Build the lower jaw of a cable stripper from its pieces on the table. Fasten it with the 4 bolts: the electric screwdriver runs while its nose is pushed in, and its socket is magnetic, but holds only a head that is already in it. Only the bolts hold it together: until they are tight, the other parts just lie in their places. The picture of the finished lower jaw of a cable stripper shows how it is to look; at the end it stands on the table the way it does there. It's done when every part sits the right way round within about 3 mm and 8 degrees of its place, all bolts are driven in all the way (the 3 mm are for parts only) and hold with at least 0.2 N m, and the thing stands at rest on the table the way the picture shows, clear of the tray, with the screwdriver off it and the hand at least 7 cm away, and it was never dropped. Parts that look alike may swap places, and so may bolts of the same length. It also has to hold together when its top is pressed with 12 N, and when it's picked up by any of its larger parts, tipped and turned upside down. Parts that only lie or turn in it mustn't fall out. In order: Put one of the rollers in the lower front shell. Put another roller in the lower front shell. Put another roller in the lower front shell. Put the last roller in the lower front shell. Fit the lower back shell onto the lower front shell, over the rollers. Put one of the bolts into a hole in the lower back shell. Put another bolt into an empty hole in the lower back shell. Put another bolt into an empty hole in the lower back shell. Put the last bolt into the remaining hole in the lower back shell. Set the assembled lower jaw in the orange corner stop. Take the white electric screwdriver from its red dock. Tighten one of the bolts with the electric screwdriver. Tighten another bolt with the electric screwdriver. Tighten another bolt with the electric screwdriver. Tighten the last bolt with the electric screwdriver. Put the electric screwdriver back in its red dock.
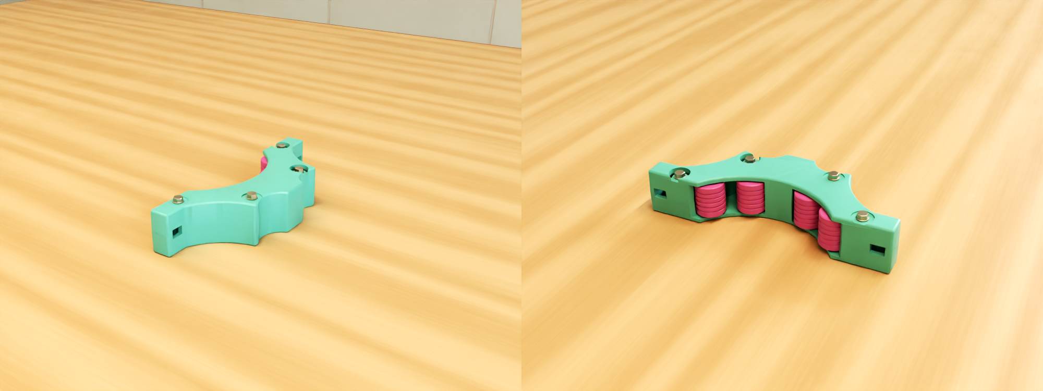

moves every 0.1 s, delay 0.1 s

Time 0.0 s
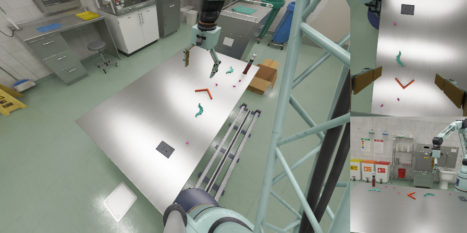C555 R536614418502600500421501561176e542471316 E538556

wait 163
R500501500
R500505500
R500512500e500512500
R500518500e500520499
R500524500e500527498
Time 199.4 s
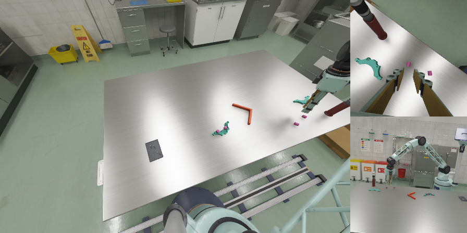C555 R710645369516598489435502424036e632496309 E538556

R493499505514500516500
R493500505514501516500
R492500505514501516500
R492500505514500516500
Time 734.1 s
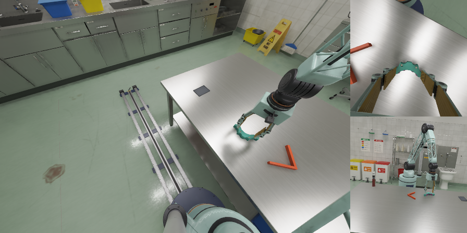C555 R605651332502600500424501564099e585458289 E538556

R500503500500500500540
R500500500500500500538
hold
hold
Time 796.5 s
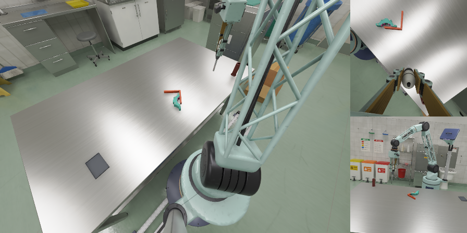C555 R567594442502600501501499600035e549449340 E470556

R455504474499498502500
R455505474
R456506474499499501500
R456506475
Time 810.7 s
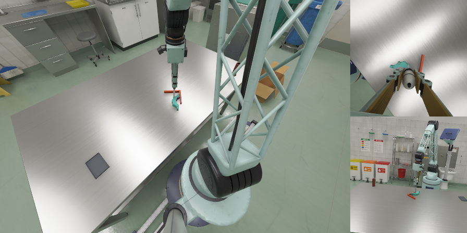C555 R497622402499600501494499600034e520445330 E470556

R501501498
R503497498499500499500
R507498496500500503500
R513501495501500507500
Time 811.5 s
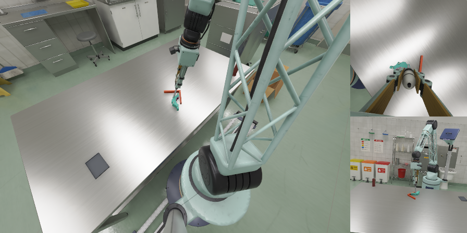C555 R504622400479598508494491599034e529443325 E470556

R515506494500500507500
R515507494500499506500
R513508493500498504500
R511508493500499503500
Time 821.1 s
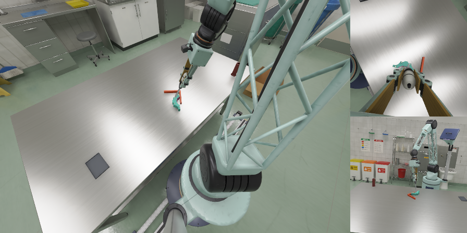C556 R510616394473596506483489598034e536440317 E470556

R479492488499488488500
R479495488499488489500
R480499489499489491500
R485504491500491493500
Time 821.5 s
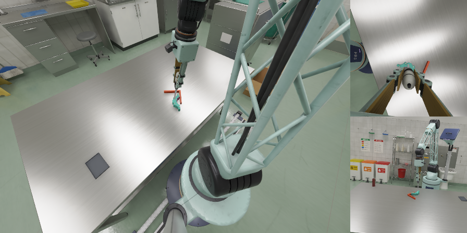C555 R501612390491600502465495594034e528439312 E470556

R491508494500492494500
R496510497500494496500
R499511499
R500507499500499500500
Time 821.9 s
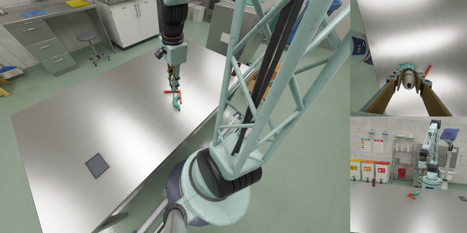C556 R496616387502600502454499589034e522440314 E470556

hold
R500499499
hold
hold
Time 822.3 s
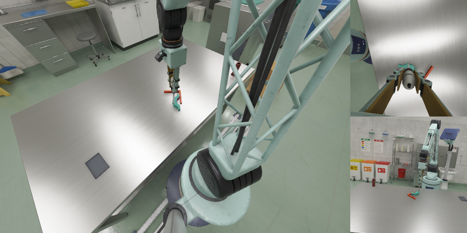C555 R496618387502600502453499588034e521441315 E470556

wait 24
R501500500
R503501500
R504502499
R502502499
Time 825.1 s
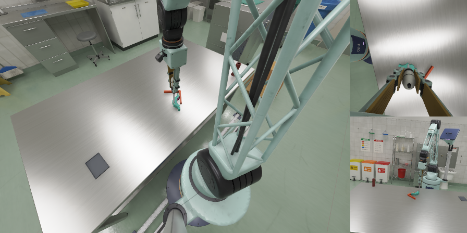C555 R497618387502600502453499588034e521441316 E470556

R501502500
R500502501
R500502501
R500502500
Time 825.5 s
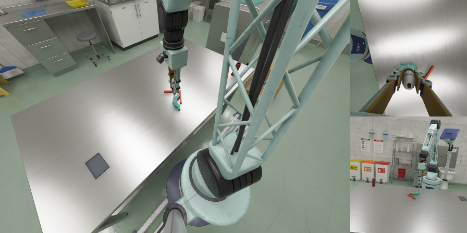C555 R497620386502600502453499588034e521441317 E470556

R500502500
R500503500
hold
hold
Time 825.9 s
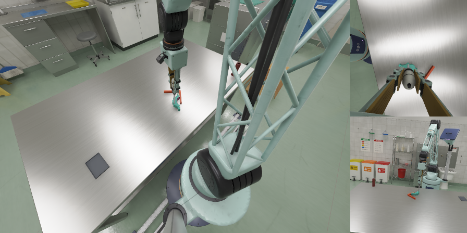C555 R497620387502600502453499588034e521441317 E470556

hold
hold
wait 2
R500503500
hold
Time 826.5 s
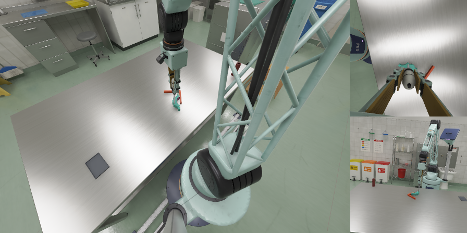C555 R497620387502600502453499588034e521441317 E470556

R500503499
R500503499
hold
R500503500
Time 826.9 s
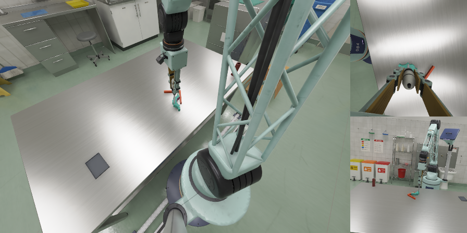C555 R497620387502600502453499588034e521441318 E470556

R500503500
hold
hold
R500503499
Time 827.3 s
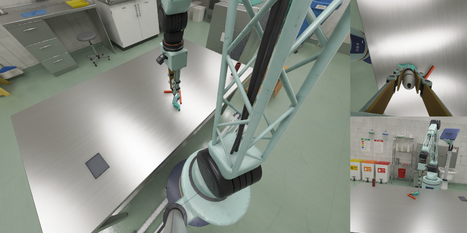C555 R497621387502600502453499588034e520441318 E470556

R500504499
hold
hold
hold
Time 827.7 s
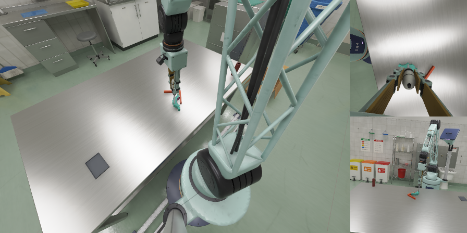C555 R497621387502600502453499588034e520441318 E470556

hold
hold
hold
R500503500
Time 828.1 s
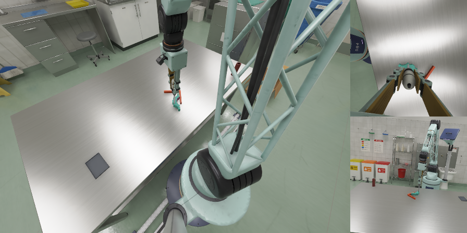C555 R497621387502600502453499588034e520441318 E470556

R500505500
R500506500
R500505499
R500506500
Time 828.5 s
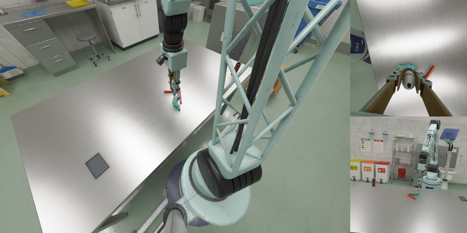C555 R497622387502600502453499588034e520442319 E470556

hold
hold
R501506499
hold
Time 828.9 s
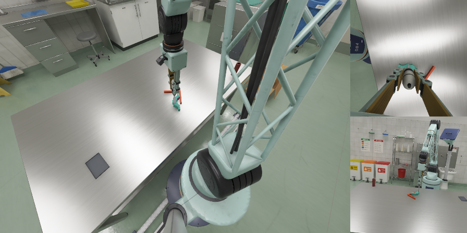C555 R497622387502600502453499588034e520442319 E470556

R501506499
R500507500
hold
hold
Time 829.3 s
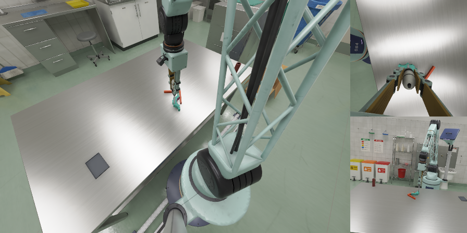C555 R497622387502600502453499588034e520442319 E470556

hold
hold
R500507499
hold
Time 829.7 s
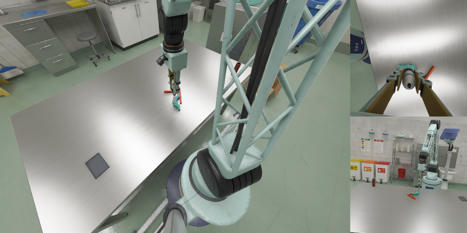C555 R497622387502600502453499588034e520442320 E470556

hold
hold
hold
hold
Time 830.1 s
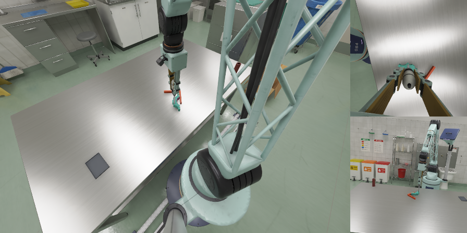C555 R497623387502600502453499588034e520442320 E470556

hold
R500507500
hold
hold
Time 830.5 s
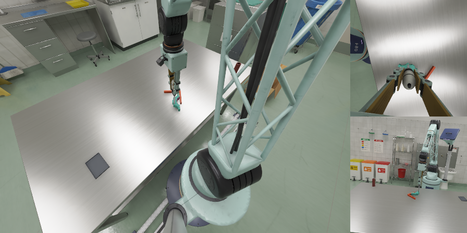C555 R497623387502600502453499588034e520442320 E470556

hold
hold
hold
R501507499
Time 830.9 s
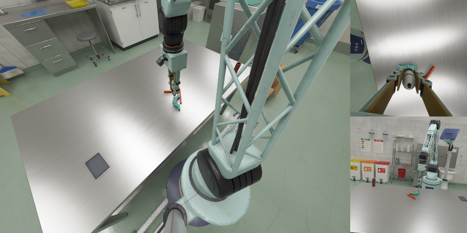C555 R497623387502600502453499588034e520442320 E470556

hold
hold
hold
hold
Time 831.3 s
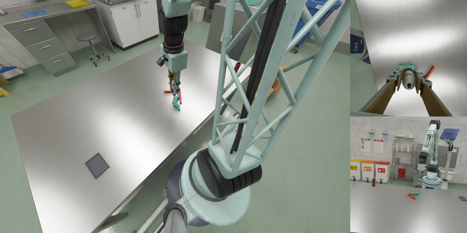C555 R497623387502600502453499588034e520442320 E470556

hold
hold
hold
hold
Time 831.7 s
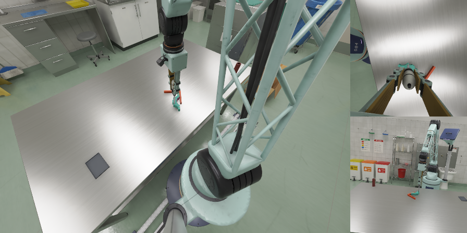C555 R497623387502600502453499588034e520442320 E470556

hold
hold
hold
hold
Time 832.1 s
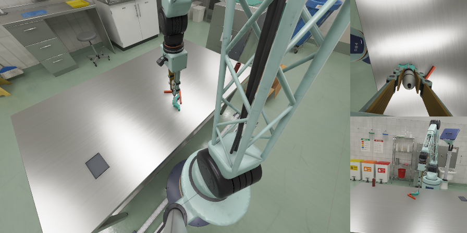C555 R497623387502600502453499588034e520442320 E470556

hold
hold
hold
hold
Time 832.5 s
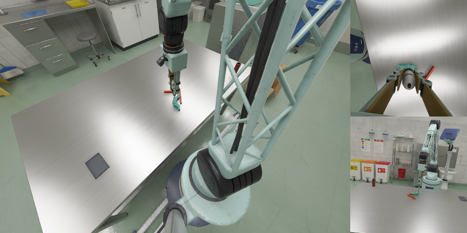C555 R497623387502600502453499588034e520442320 E470556

R500508500
hold
hold
hold
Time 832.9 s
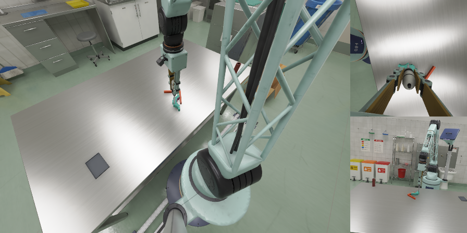C555 R497623387502600502453499588034e520442320 E470556

hold
hold
hold
hold
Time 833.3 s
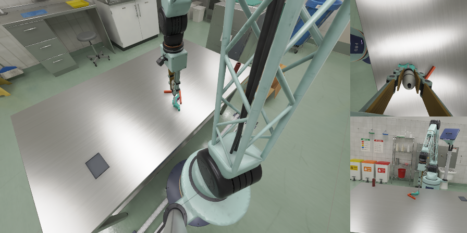C555 R497623387502600502453499588034e520442320 E470556

hold
hold
hold
hold
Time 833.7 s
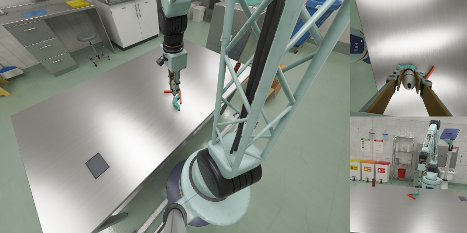C555 R497623387502600502453499588034e520442320 E470556

hold
hold
hold
hold
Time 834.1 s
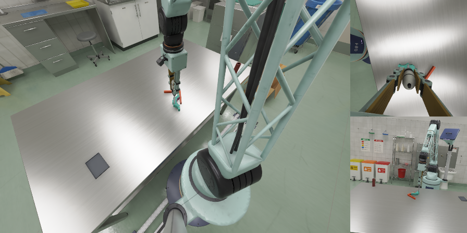C555 R497623387502600502453499588034e520442320 E470556

hold
hold
hold
hold
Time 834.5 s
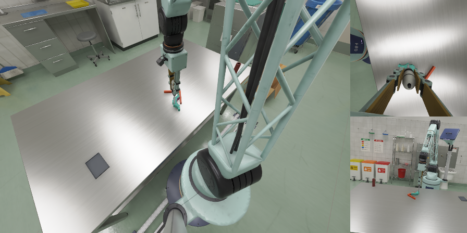C555 R497623387502600502453499588034e520442320 E470556

hold
hold
hold
hold
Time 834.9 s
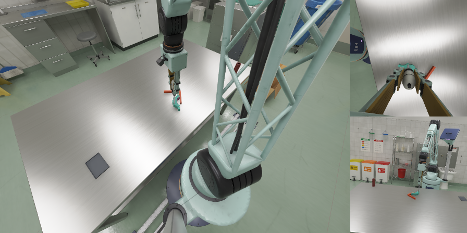C555 R497623387502600502453499588034e520442320 E470556

hold
hold
hold
hold
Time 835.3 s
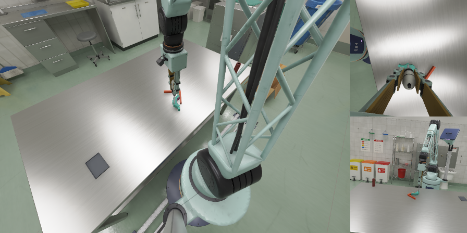C555 R497623387502600502453499588034e520442320 E470556

hold
R500507499
R500502499
R501497500
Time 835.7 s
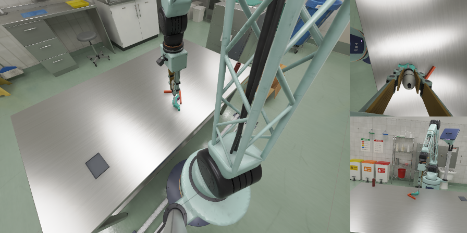C555 R497623387502600502453499588034e520442320 E470556

R502497504496500501500
R503500509492500502500
R504501515489500503500
R506502517489500503500
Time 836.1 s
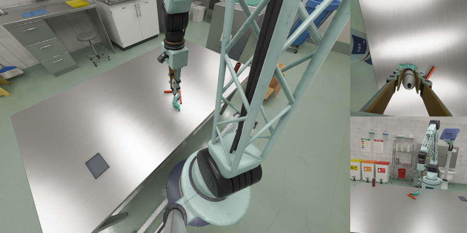C555 R498622388500600495453504588034e521443324 E470556

R505503518489500503500
R505504518490500502500
R505505516491500502500
R504504514491500502500
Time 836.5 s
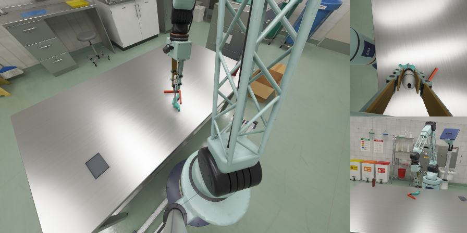C556 R500622395495597477452518586034e522450342 E470556

R503505513492500502500
R503504511494500502500
R502501506
R501498502
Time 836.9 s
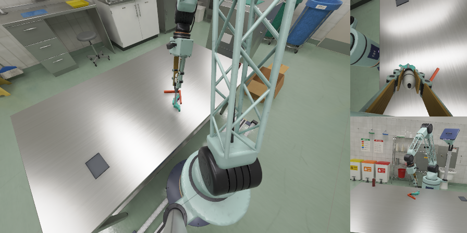C556 R502625401491592461451530582034e523458356 E470556

R500495500502500499500
R500494500
hold
hold
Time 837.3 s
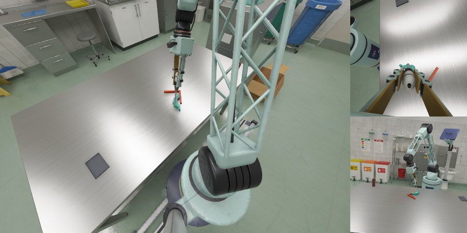C555 R502623402492592462451530582034e523458355 E470556

R500499500
hold
hold
hold
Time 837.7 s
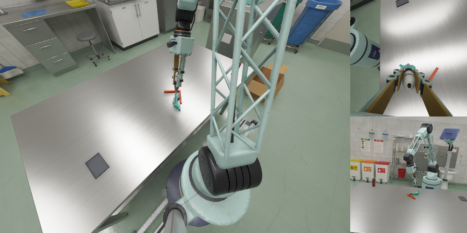C555 R502623402492592461451530582034e523458355 E470556

hold
hold
hold
hold
